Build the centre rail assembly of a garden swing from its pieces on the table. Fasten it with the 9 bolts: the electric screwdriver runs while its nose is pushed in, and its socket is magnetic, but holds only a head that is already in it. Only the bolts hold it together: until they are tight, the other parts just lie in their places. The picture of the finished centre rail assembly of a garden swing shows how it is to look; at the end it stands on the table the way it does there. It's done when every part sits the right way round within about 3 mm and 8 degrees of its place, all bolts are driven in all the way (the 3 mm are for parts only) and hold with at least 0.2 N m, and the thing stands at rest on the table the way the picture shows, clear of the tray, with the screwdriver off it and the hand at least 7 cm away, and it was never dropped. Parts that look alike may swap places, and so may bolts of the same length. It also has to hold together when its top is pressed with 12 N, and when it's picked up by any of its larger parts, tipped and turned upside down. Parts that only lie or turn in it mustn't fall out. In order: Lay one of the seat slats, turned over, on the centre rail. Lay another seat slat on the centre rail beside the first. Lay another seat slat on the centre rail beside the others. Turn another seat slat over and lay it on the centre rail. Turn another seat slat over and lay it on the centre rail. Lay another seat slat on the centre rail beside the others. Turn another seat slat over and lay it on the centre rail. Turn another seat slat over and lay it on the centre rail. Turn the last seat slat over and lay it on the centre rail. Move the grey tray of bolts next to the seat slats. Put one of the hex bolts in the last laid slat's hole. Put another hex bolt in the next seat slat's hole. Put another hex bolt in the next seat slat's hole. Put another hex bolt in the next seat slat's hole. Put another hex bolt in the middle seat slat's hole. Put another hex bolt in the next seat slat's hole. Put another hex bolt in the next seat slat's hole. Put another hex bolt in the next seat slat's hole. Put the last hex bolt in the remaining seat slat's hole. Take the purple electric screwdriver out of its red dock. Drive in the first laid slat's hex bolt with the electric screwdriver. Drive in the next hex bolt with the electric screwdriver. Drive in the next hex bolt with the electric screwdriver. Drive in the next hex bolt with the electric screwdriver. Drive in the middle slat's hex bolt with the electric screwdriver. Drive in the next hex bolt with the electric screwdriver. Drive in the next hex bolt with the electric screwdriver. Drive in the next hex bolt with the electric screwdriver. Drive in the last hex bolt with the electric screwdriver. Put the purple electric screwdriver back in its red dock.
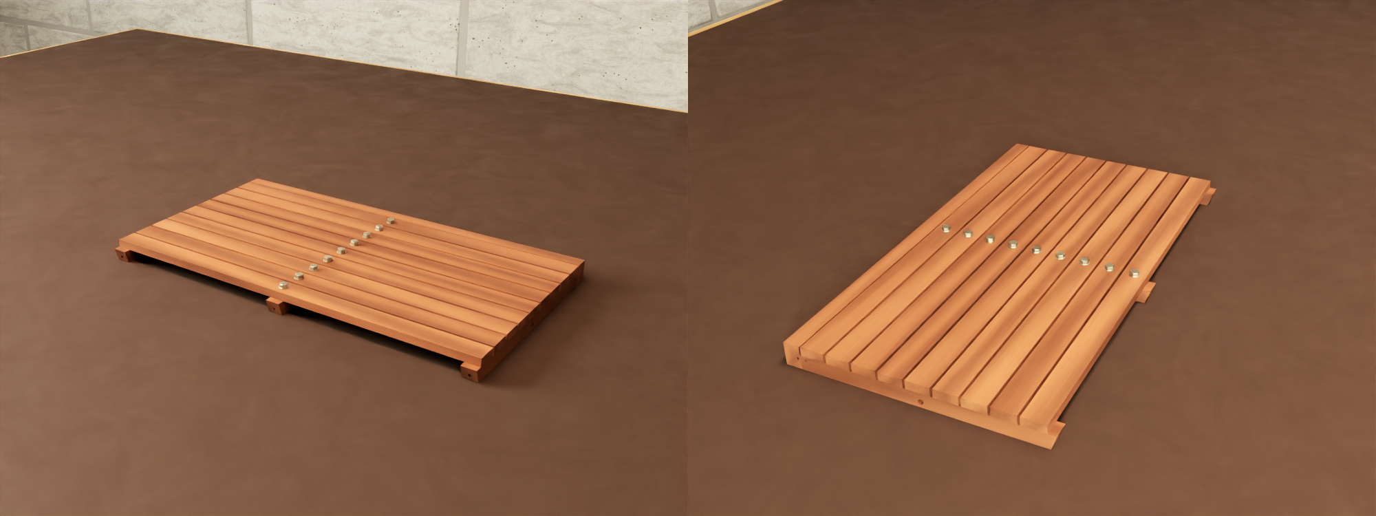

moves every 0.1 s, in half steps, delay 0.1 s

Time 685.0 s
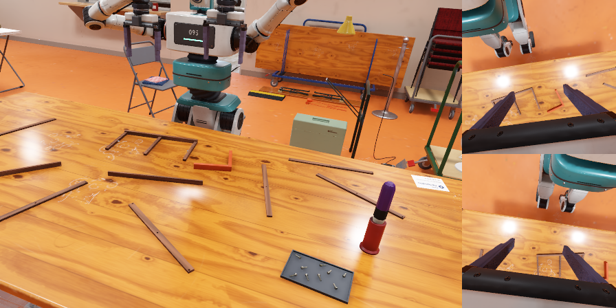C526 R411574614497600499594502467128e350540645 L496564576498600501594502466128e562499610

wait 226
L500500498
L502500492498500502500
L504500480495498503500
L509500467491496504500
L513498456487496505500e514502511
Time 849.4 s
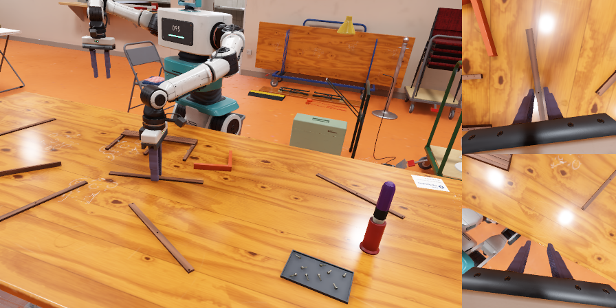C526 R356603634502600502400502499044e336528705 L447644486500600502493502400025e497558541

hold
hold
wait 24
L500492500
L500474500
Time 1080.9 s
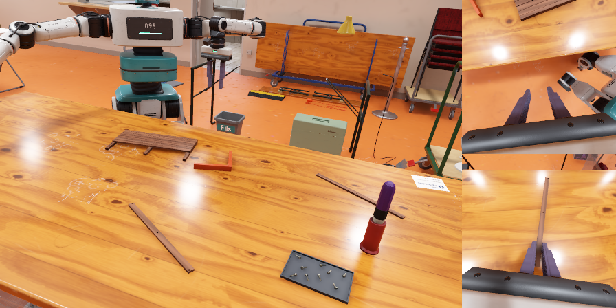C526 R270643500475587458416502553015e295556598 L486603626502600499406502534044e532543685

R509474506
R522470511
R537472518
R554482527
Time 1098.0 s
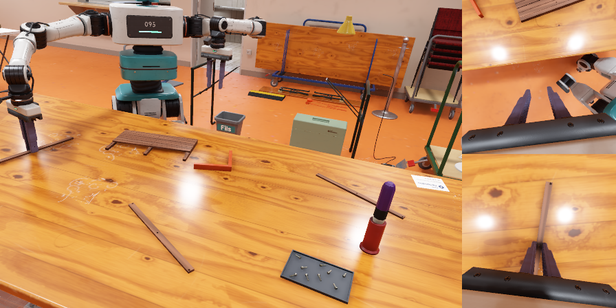C526 R331641519502600501416502554015e312555588 L485603625499600497405500532044e533542685

R512446511501496494500 L470500486492488527496
R526450522504492489500 L467498483492486531500
R540460533508490483500e477480512 L467498483491484533492
R556470544507486475500 L469500483491486533500
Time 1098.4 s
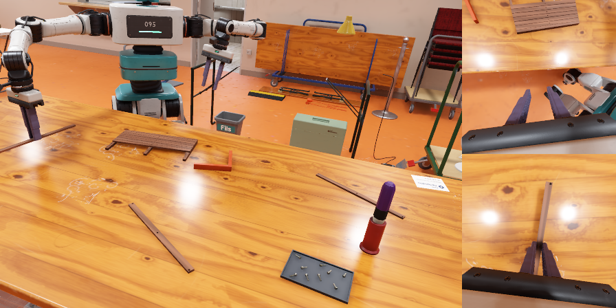C526 R335630522509600502414506550015e308550590 L478603622478597490405481523039e534545690

R569478553508482471500 L469498483493486533500
R572480556508482469500 L467498483495486536500
R574480556509482467500 L467498483495488536497
R576478557507482467500 L467496483495488534507
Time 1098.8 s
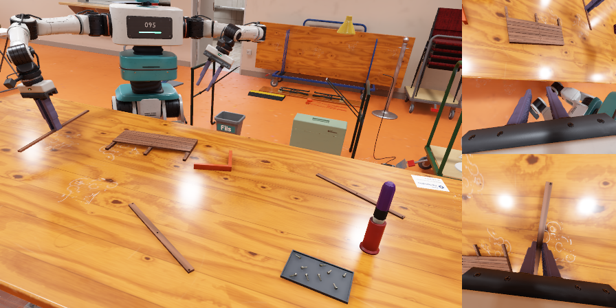C526 R350625534529595510411523539015e301549593 L470603618455587482411457515036e534548697

R574478558505484468500 L467496483495488534500e500506518
R572478558505484466500 L469496483497488536500
R571476553503484466500 L469496481499488536497
R569478553501484465500 L469496483499490536507
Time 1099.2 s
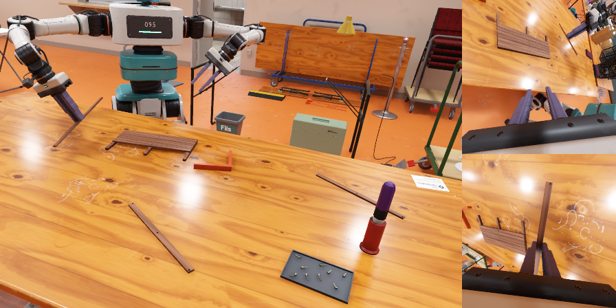C526 R366621547550585519415544529015e296551597 L463601614435572475424435509036e534550701

R568478555501484465500 L469494483499490535505
R568478555501486465500 L471492484499490535500
R567476553499488465500 L471492484501492537500
R567474553499488465500e492510511 L473492484501494537500
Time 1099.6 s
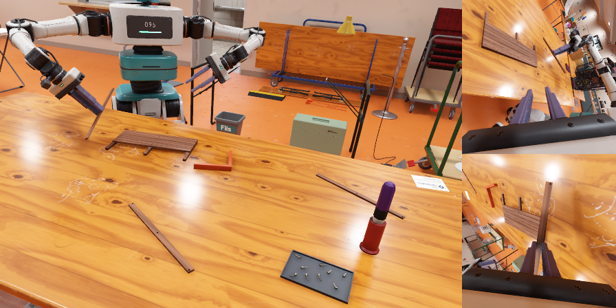C526 R382616559567570525426564520015e293554600 L456599610420552469444417504031e534554702

R566474555499488465500 L472492486501494537497
R566476555497488465500 L472494486501494537500
R566478555495490464500 L472496486503496535500
R567476553495492464500 L471494484503498535500
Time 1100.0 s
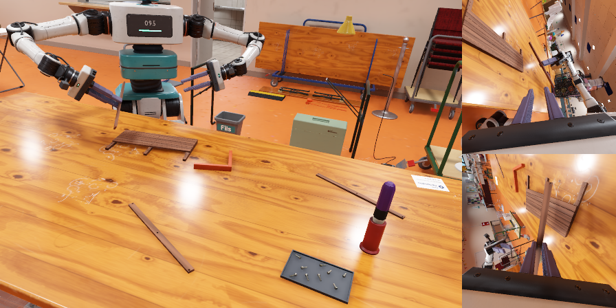C526 R397610571581550531444582512015e291557602 L450597606410528466470405502028e533560699

R567478553495492464500 L468494485501498535500
R569476551495492464500 L464496484502498529500
R569474551495494464500 L461498484502498521503
R567474553495496464500e515538495 L459498483501498513500
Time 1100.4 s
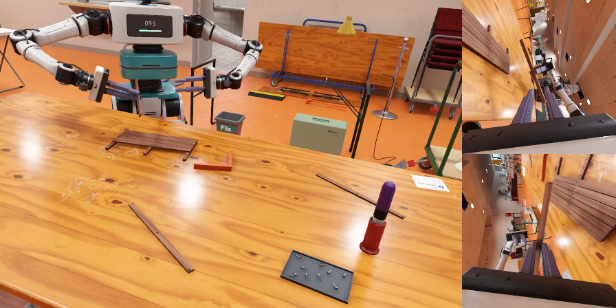C526 R413605583589528535468595506015e293564602 L443596602407506465494400500028e530569694

R565474552495496464500 L458498485
R558476547494498468500 L468498487500500502495
R547478540494500472500 L479498492
R535484530496500479500 L489500496
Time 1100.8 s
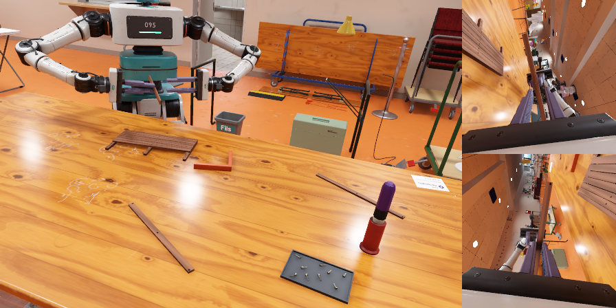C526 R427600594593506536493600502015e297574602 L435596599406502465498400500031e528575689

R523490519499500485500 L494500499500500500505
R512494511
R504498503498500498500
hold
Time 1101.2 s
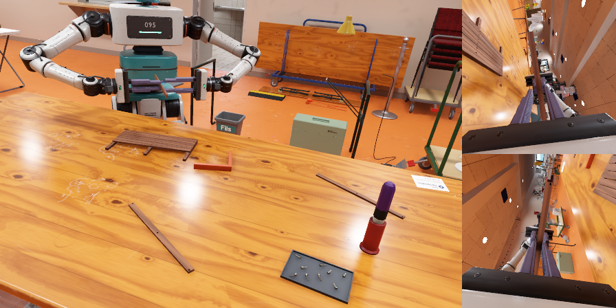C526 R431597598593498536502600500015e300580603 L434596599406502465498400500029e528576688

hold
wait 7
B500500499
R496500499 L498500500 B500500492
R487500495500504500500 L489500496500504500500 B500500480
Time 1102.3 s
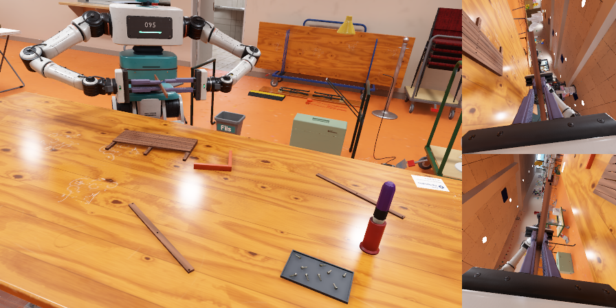C526 R431598597593498536502600500015e300580603 L434596599406502465498400500026e528576688

R473500492500508500500 L473500490500508500500e490500467 B500500465
R465500491500510500500 L464500486500510500500 B500500452
R463498490500510498500 L461500490500512500500 B500500443
R467500493500510498500 L467500493500510498500 B500500436
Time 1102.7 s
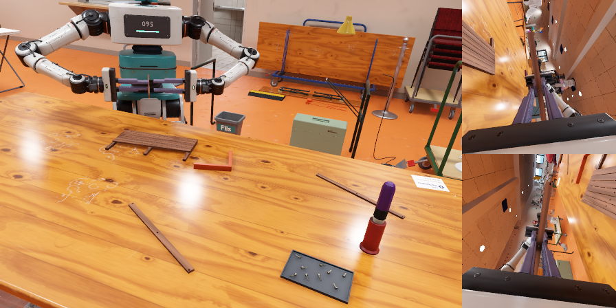C526 R416598593598498522502600500015e287577617 L420596594402502479498400500026e525576669

R474500499500508500500 L475498495500506498500 B500500431
R480500500500506500500 L480500500500504500500 B500500429
R490498500 L490502500500504500500 B500500432
R500500500 L500500500500500500500 B500500437
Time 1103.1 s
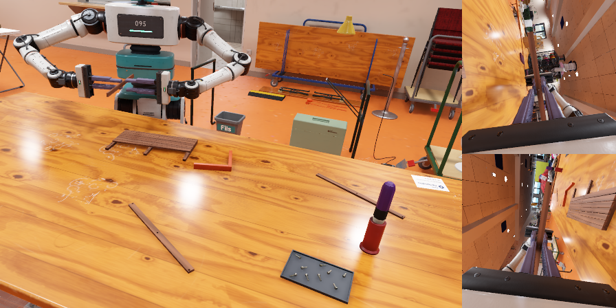C526 R389598591600498494502600499015e270575647 L392596591400502506498400500026e513577637

R510500500500496500500 L511498498500496500500 B500500445
R519500498500494500500 L519500498500494500500 B500500456
R528500494500492500500 L527502495500492500500 B500500469
R534500493500490500500 L534500495500490500500 B500500483
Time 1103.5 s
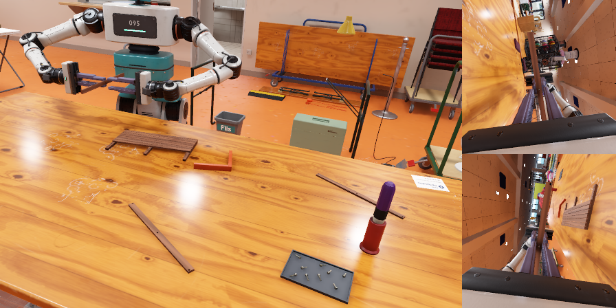C526 R373598594598498479502600499015e265576668 L377596593402502522498400501026e503577619

R539500492500490500500 L538500494500490500500
R536500493500490500500 L536500493500490500500
R526500495 L527500495500492500500
R513500497500496502500 L513500499
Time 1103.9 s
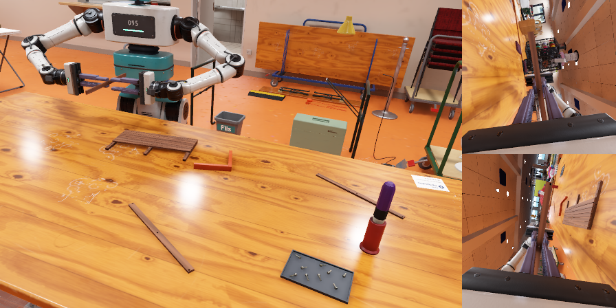C526 R379598593599498484502600499015e268579663 L382596592402502517498400500026e508575622

L504500499
R500500500
hold
hold
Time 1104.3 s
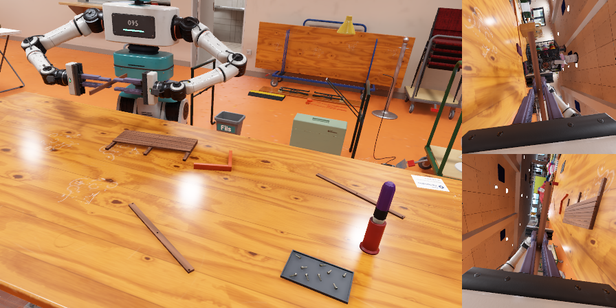C526 R380598592599498486501600499015e269580661 L384596592401502516498400501026e509575623

hold
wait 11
L498500500
L489498502
L483498505
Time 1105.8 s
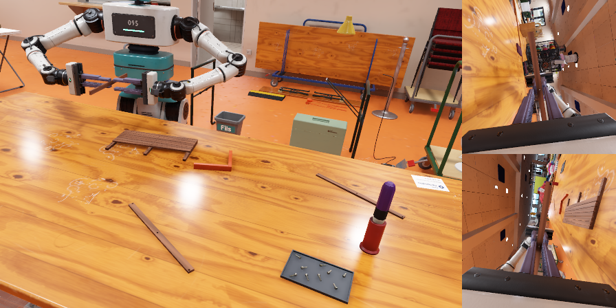C526 R380598592599498486501600499015e269580662 L383596592401502516498400501026e509575623

L483498505
L485498503
L489500504
L491500502
